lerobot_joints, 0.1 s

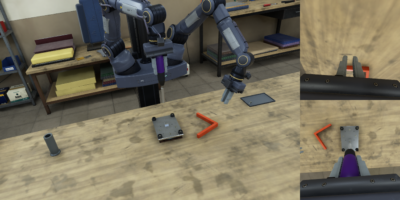R joints -29 44 -9 64 -13 81 25, 547 -45 320, 1 0 -100, 0 -100 0, 32. L joints 7 52 -23 82 25 55 65, 514 282 71, -4 -39 -92, 98 17 -12, 13. Torso joints 534. Base. Camera 1398 -246 688, -85 14 -50, 23 97 -12
{"right_j1.pos": -29.3, "right_j2.pos": 43.7, "right_j3.pos": -8.8, "right_j4.pos": 63.7, "right_j5.pos": -13.0, "right_j6.pos": 80.6, "right_j7.pos": 25.3, "right_grip.pos": 29, "left_j1.pos": 6.7, "left_j2.pos": 51.8, "left_j3.pos": -22.8, "left_j4.pos": 81.6, "left_j5.pos": 24.5, "left_j6.pos": 54.6, "left_j7.pos": 64.8, "left_grip.pos": 12, "t1.pos": 533.9, "forward.pos": 0.0, "left.pos": 0.0, "turn_left.pos": 0.0}

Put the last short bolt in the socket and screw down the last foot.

{"right_j1.pos": -29.4, "right_j2.pos": 43.7, "right_j3.pos": -8.8, "right_j4.pos": 63.7, "right_j5.pos": -13.0, "right_j6.pos": 80.6, "right_j7.pos": 25.4, "right_grip.pos": 0, "left_j1.pos": 6.6, "left_j2.pos": 50.7, "left_j3.pos": -27.5, "left_j4.pos": 82.0, "left_j5.pos": 21.5, "left_j6.pos": 52.3, "left_j7.pos": 66.6, "left_grip.pos": 12, "t1.pos": 534.0, "forward.pos": 0.1, "left.pos": 0.0, "turn_left.pos": 0.0}
